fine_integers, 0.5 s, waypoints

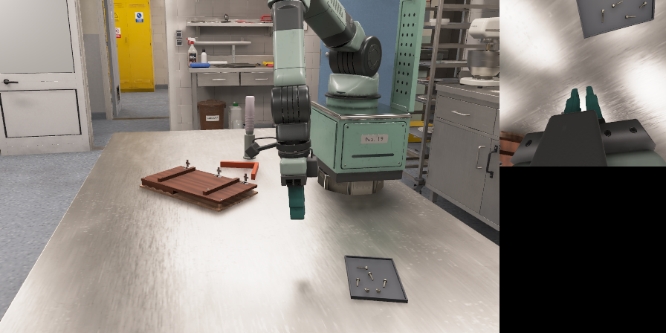R 275 387 88, -9 3 -100, 33 94 -1, 15. Camera 513 1210 443, -16 -94 -29, -99 16 0
27489,38652,8753,-5166,-30059,-155,1506

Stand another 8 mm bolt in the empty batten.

17381,56219,4842,-673,-27236,-195,1506
